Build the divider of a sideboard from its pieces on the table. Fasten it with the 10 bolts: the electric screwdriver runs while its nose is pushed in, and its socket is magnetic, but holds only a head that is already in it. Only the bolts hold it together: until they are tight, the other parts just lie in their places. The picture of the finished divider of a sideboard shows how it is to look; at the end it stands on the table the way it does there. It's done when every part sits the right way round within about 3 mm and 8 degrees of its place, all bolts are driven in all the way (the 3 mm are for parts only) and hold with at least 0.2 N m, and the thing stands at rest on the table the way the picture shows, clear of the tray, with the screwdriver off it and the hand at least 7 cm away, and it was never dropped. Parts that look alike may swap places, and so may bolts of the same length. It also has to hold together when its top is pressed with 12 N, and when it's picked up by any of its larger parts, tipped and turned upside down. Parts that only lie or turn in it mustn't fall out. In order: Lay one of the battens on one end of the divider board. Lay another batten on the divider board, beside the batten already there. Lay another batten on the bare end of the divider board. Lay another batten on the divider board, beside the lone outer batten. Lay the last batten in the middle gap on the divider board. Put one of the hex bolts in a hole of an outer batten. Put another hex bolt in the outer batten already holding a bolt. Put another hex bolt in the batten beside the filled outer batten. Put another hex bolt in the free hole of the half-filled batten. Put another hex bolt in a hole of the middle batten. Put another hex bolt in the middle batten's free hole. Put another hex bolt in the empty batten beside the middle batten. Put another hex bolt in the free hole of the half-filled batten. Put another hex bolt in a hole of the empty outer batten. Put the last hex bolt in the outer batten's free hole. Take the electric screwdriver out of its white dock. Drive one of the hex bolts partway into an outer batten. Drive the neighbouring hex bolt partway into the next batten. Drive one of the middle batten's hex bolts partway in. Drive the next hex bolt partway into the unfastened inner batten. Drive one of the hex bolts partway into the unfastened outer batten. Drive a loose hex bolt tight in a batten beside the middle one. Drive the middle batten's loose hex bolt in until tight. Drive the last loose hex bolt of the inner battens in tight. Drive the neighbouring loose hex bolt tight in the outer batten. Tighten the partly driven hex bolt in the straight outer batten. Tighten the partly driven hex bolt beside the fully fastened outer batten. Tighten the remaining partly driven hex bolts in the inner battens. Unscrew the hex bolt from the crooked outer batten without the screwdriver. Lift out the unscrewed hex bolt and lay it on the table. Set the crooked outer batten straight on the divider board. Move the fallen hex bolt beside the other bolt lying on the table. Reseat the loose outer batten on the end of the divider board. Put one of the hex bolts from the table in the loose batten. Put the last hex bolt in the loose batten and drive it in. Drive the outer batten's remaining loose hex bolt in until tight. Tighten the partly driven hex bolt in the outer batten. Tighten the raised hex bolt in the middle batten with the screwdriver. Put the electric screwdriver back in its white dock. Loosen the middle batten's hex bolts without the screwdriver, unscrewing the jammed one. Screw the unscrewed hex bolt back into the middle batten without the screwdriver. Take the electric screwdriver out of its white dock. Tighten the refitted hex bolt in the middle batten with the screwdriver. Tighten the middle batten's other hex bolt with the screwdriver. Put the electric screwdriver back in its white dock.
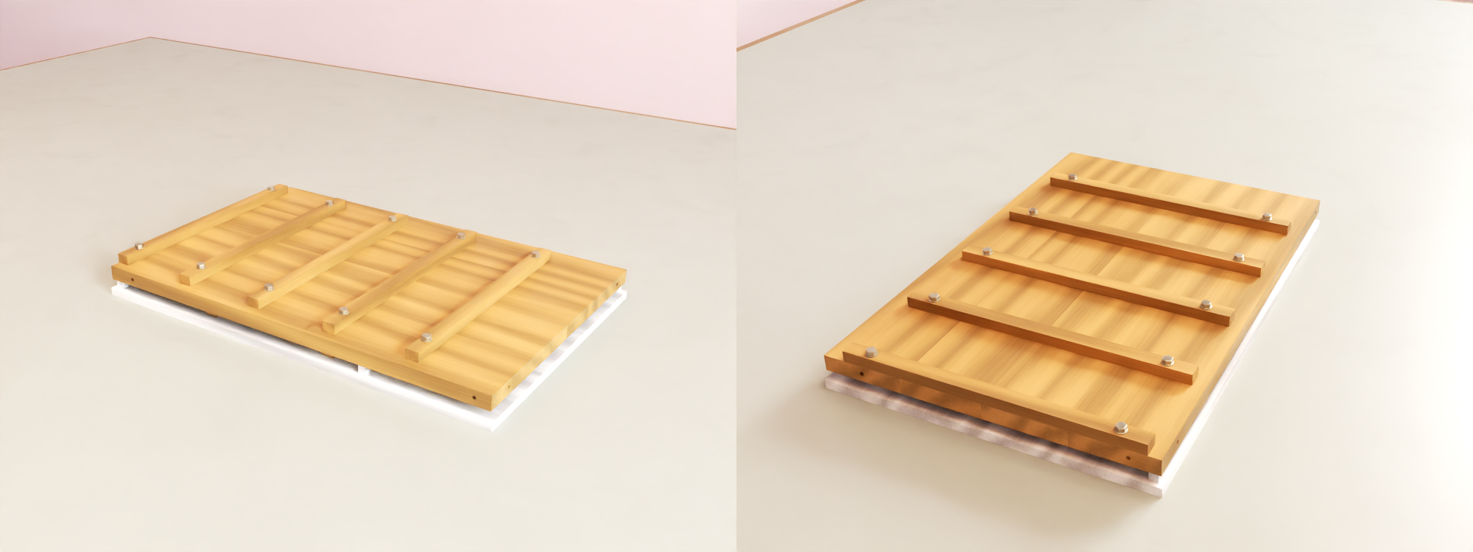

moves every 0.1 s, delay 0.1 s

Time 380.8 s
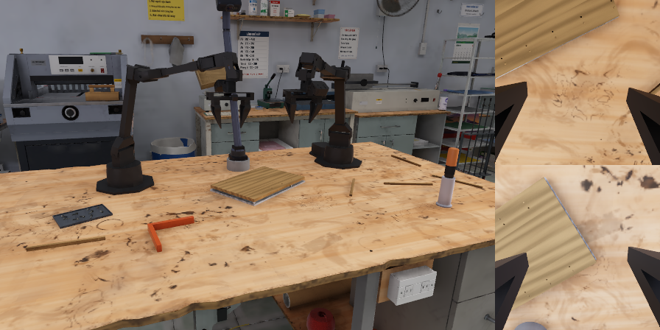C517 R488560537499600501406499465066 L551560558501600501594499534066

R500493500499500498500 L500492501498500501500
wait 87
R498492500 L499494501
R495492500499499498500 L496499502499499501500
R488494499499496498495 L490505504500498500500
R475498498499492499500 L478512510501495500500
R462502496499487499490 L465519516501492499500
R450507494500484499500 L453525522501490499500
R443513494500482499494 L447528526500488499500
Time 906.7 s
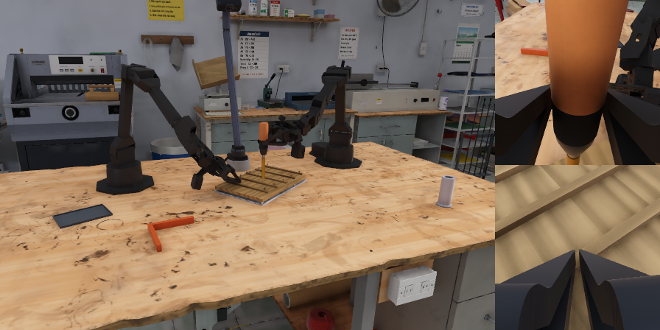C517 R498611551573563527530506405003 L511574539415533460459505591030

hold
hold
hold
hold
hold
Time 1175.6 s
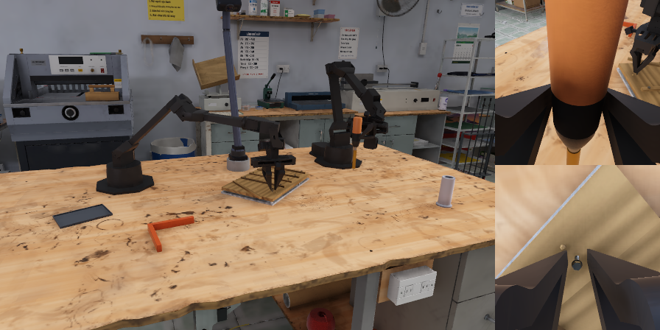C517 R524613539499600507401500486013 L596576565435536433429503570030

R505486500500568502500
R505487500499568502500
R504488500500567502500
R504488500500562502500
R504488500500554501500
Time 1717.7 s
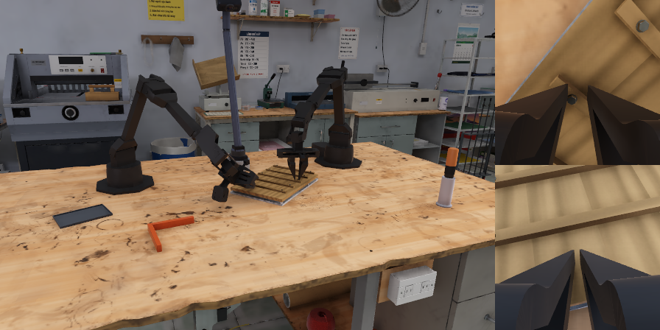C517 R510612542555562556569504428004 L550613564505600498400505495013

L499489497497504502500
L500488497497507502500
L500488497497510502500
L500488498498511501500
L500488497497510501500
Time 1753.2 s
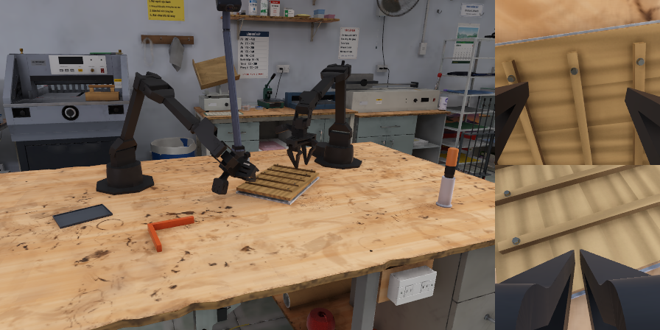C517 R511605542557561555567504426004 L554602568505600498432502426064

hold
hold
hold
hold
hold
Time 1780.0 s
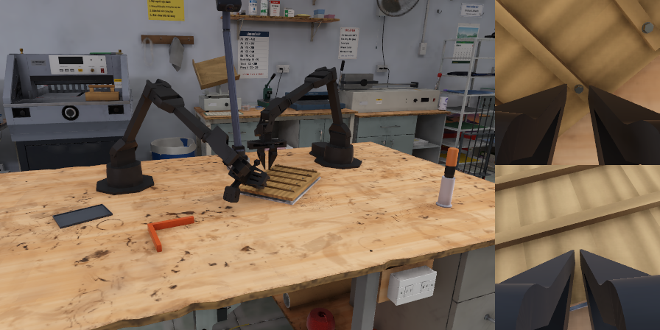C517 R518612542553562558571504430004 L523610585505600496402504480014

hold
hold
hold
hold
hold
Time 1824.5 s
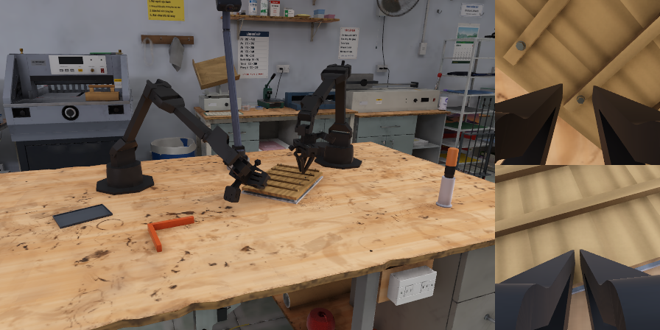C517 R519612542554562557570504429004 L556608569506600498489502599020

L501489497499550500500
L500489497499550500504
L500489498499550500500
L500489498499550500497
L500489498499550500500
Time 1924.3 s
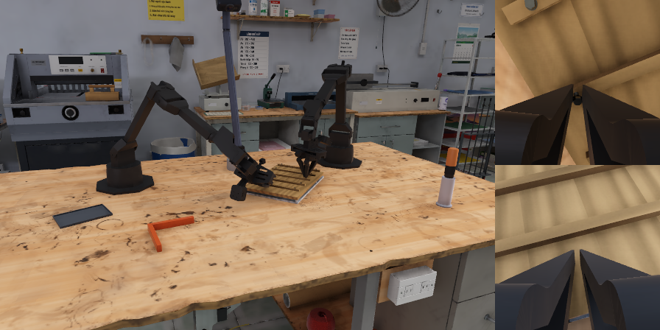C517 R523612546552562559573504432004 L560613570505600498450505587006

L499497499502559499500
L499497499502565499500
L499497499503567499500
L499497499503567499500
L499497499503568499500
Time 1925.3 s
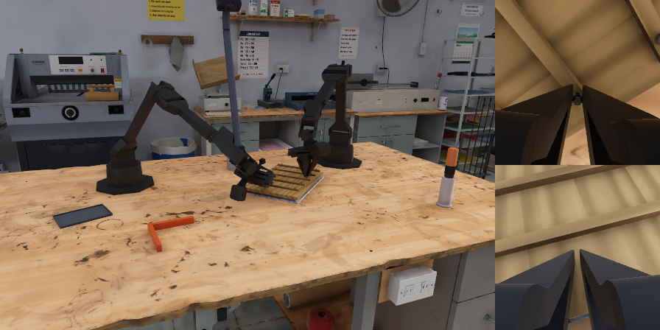C517 R523612546552562559573504432004 L560613570506600498597495524006

L499497500503568500500
L498497499503568500500
L498497499502567499500
L498497499502567499500
L498496499502568499500
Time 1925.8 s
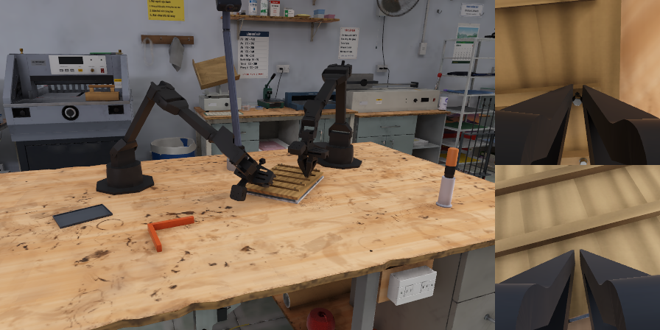C517 R523612546552562559573504432004 L560613570505600498571495430006

L498496499502568499500
L498496499503568499500
L498497500503568499500
L498497500503568499500
L498497500503568499500
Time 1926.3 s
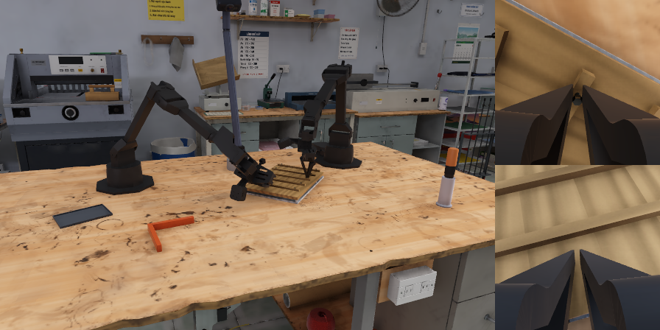C517 R523612546552562559573504432004 L560613570505600498479499402006

L498497500503568499500
L498497500503568499500
L498497500503568499500
L498497500503568499500
L498497500502565499522
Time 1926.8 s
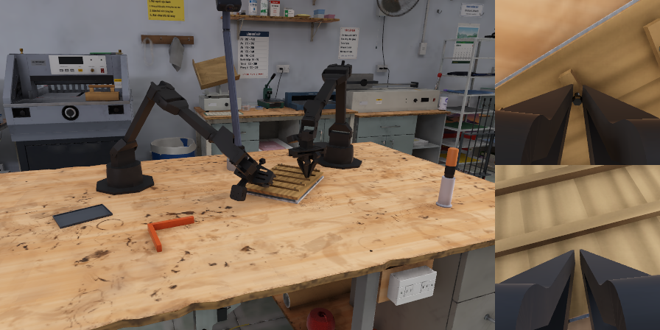C517 R523612546552562559573504432004 L560613570505600498406504466006

L498497500502546500500
hold
hold
hold
hold
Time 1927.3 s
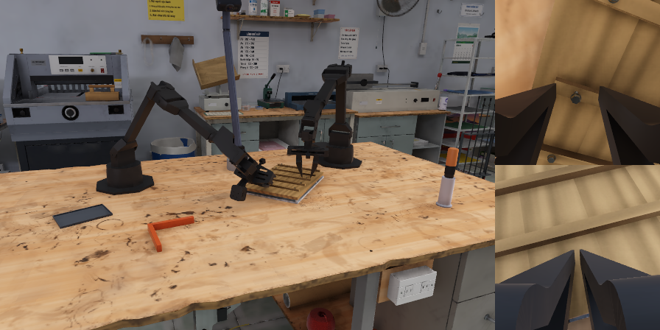C517 R523612546552562559573504432004 L560613571505600498403505526028

hold
hold
hold
hold
hold
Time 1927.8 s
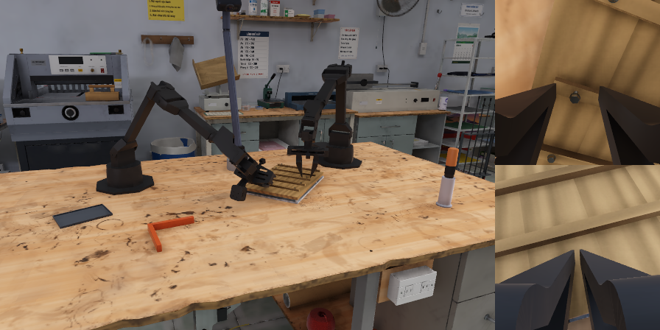C517 R523612546552562559573504432004 L560613571505600498403505526028

L499496499499494501500
L499496499498474501500
L499496498497453502500
L499496498496439502500
L499496498496434502500
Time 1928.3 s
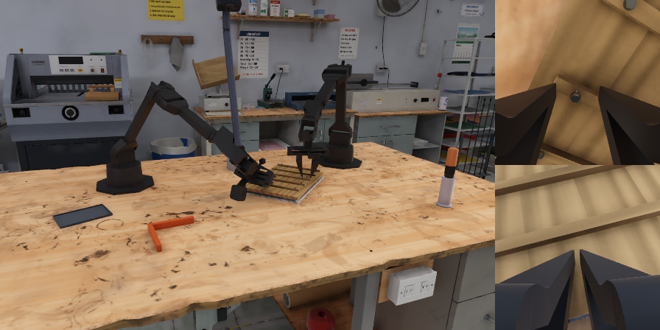C517 R523612546552562559573504432004 L560613571505600498400505502028

L499496498496433502500
L499496498496433502500
L499496498496433502500
L499496498496433502500
L499496498495433502500
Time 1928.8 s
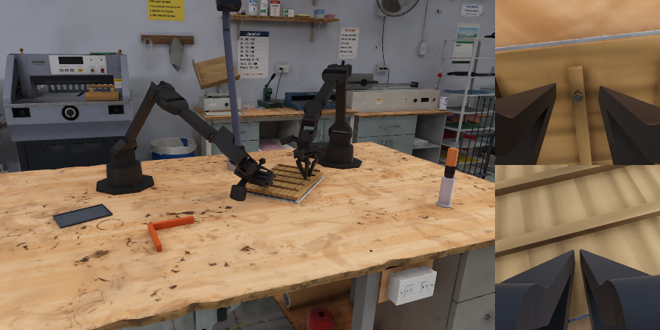C517 R523612546552562559573504432004 L560613571505600498443502418028

L499496498495433502500
L499496498495433502500
L499496499495433502500
L498496499496434503500
L498496499496434503500
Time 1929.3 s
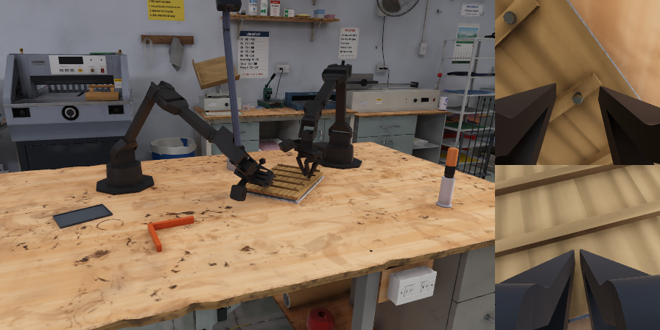C517 R523612546552562559573504432004 L560613571505600498539496408028

L498496499495433503500
L499496498495433502500
L499496498495433502500
L498496499495434502500
L498496499496434502500
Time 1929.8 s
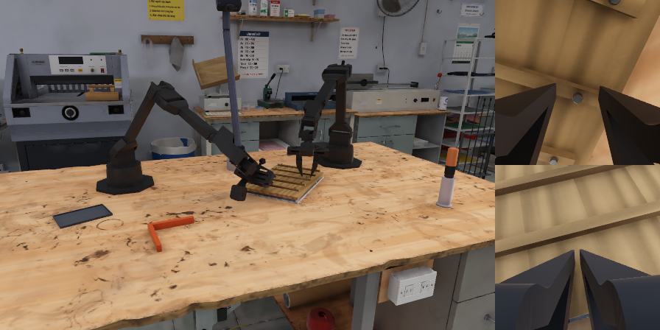C517 R523612546552562559573504432004 L560613571505600498598494483028

L498496499496434502500
L499496499496434502500
L498496498495433502500
L498496498495433503500
L498496498495433503484
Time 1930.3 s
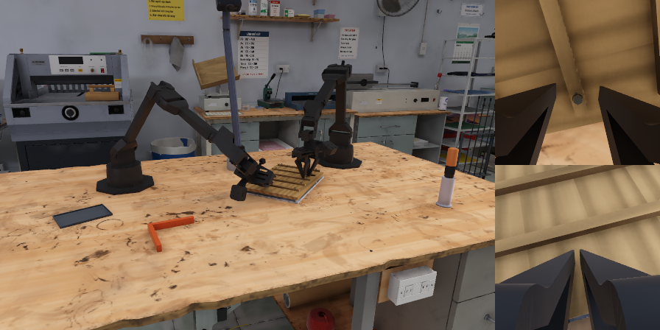C517 R523612546552562559573504432004 L560613571506600498560498580028

L498496498495434503500
L499496499496433502500
L499496499496433502500
L499496499496440502500
L499496499497460502500
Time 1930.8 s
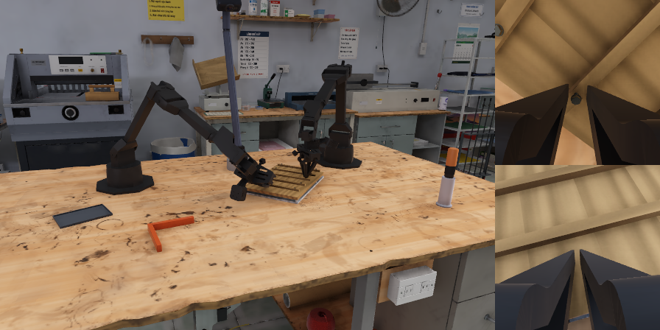C517 R523612546552562559573504432004 L560613571506600498475503597012

hold
L498496498499494501500
hold
hold
hold
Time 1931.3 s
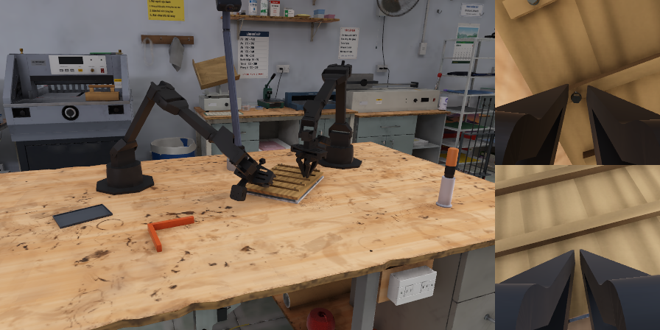C517 R523612546552562559573504432004 L560613571506600498444505583012

hold
hold
hold
hold
hold
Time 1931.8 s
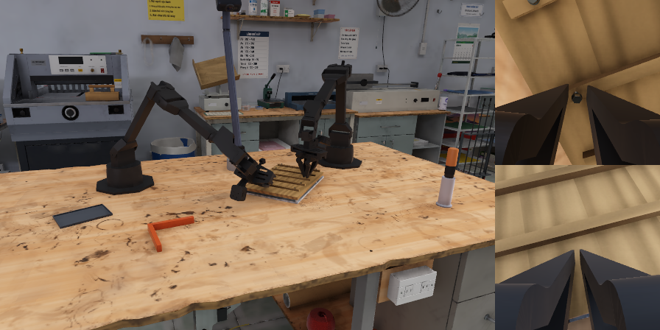C517 R523612546552562559573504432004 L560613571506600498444505582012

hold
hold
hold
hold
hold
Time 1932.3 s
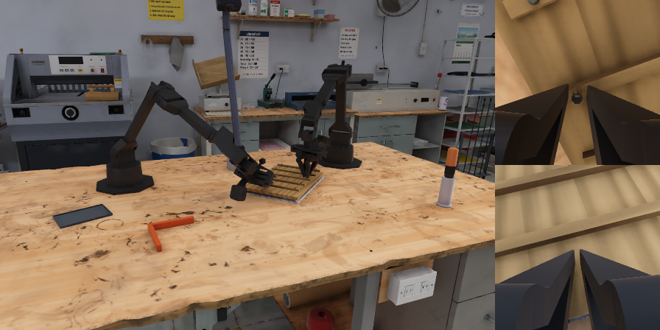C517 R523612546552562559573504432004 L560613571506600498444505582012

hold
hold
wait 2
L499496498499500501495
L499496498499502501500
L499496498499507501500
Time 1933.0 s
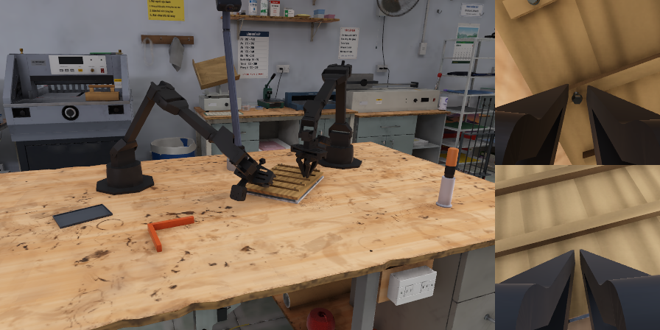C517 R523612546552562559573504432004 L560613571506600498444505582009

L499496498500519500497
L499496498501533500500
L499496498501548500500
L498497498502559499506
L498497498502565499500
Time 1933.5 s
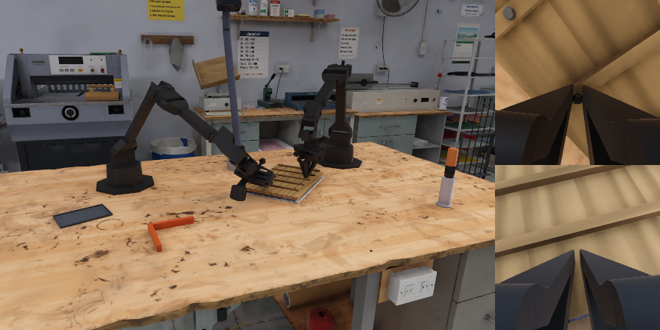C517 R523612546552562559573504432004 L560613571506600498482503598006

L498497498502567499500
L498497498502568499500
L498496499502568500500
L498496499503568500500
L498496499503568499500
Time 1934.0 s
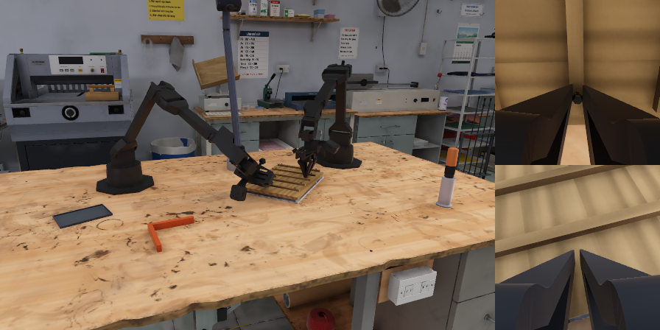C517 R523612546552562559573504432004 L560613571506600498566498575006

L497496499503568499500
L497497499502568499500
L497497500502568499500
L497497500503568499500
L498496500503568499500
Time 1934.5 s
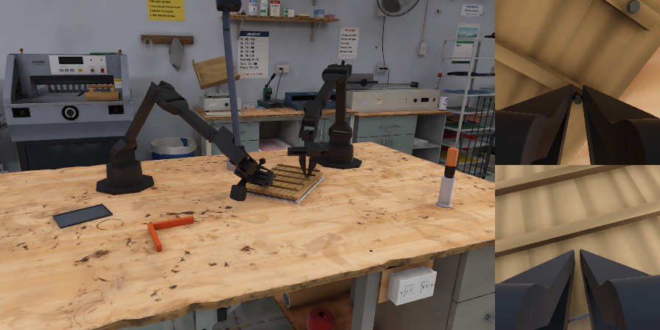C517 R523612546552562559573504432004 L560613570505600498599494484006

L498497500503568499500
L498497500503568499500
L498497500503568499500
L498497500503568499500
L498497500503568499500
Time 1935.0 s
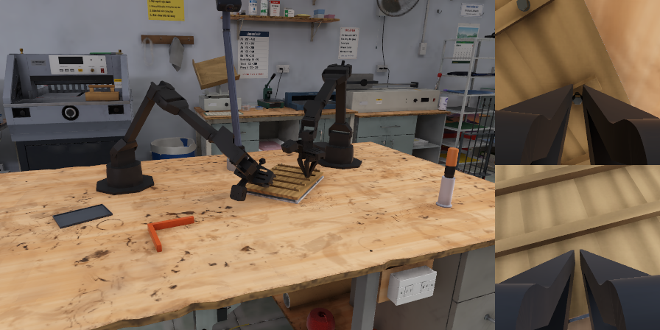C517 R523612546552562559573504432004 L560613570505600498538496408006

L498497500503568499500
L498497500503568499500
L499497500503568499500
L499497499503568499500
L499497499503568499500
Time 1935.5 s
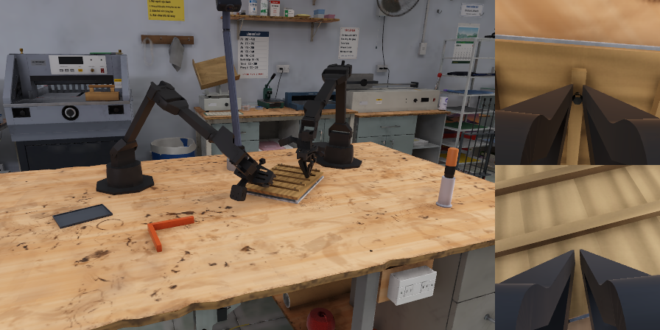C517 R523612546552562559573504432004 L560614570505600498441501419006

L499497499503568499500
L499497499503568499500
L499497499502564499522
L499496499501545499500
hold
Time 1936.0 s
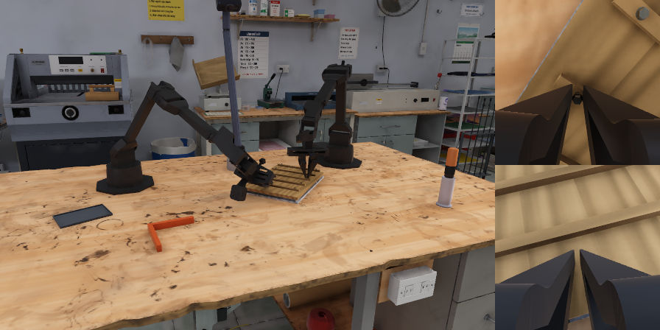C517 R523612546552562559573504432004 L560614571505600498400505506012

hold
hold
hold
hold
hold
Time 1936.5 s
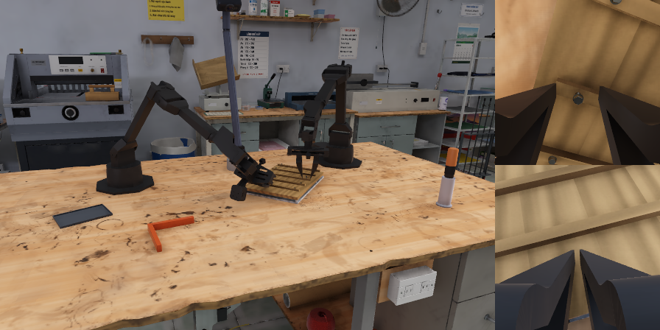C517 R523612546552562559573504432004 L560614570505600498403506525028

hold
hold
hold
hold
hold
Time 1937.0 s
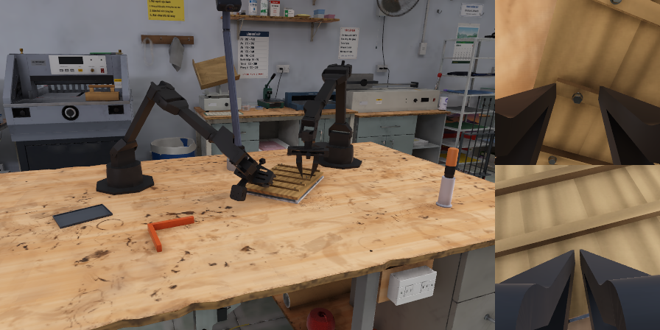C517 R523612546552562559573504432004 L560614571505600498403506525028

hold
L498496499499501501500
hold
hold
hold
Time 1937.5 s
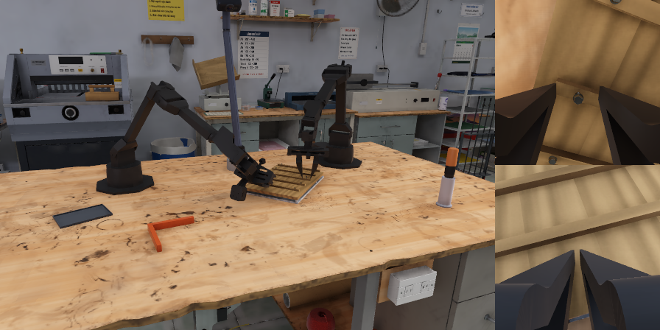C517 R523612546552562559573504432004 L560614571505600498404506526028

hold
L498496499499498501500
L498496499498481501500
L498496499497459502500
L498496499496442502500
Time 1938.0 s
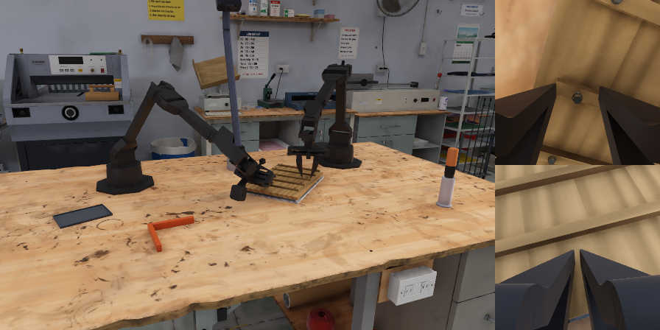C517 R523612546552562559573504432004 L560614571505600498402506521028

L498496499496435502500
L498496499496434502500
L498496499496433503500
L498496499496433503500
L498496499496433503500
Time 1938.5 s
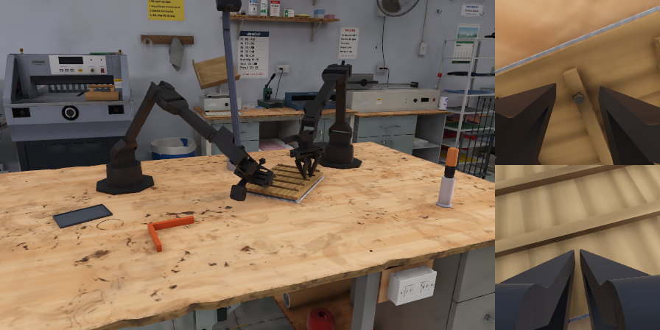C517 R523612546552562559573504432004 L560614571506600498424503435028

L498496498496434502500
L498496498495433502500
L499496498495433502500
L498496498495433502500
L498496498496434503500
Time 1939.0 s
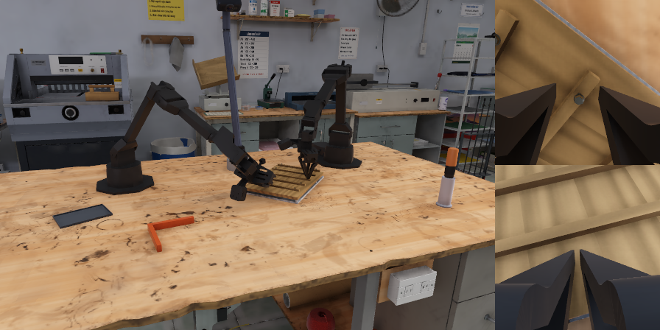C517 R523612546552562559573504432004 L560614571505600498514497401028

L498496498496434503500
L498496498495433503500
L499496498495432502500
L499496498495433502500
L499496498496434502500
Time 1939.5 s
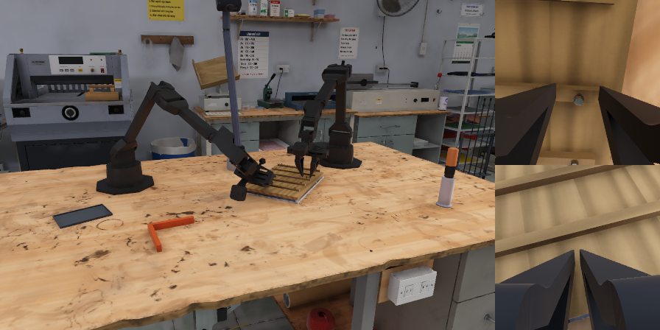C517 R523612546552562559573504432004 L560614571505600498594494467028

L499496499496434502500
L499496499496434502500
L498496499496433502500
L498496499495433502500
L498496499495434502500
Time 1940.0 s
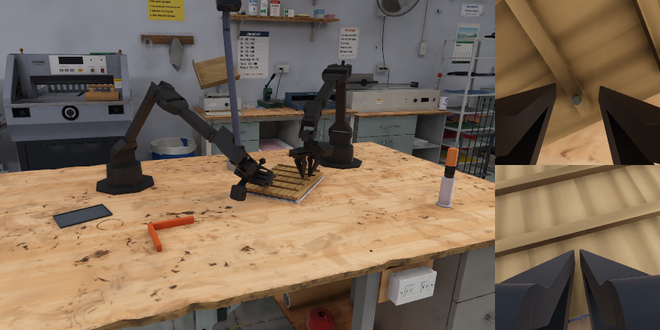C517 R523612546552562559573504432004 L560614571506600498579497561028

L498496498495434502484
L498496498496434502500
L499496498496434503500
L499496498496434503500
L499496497496435502500
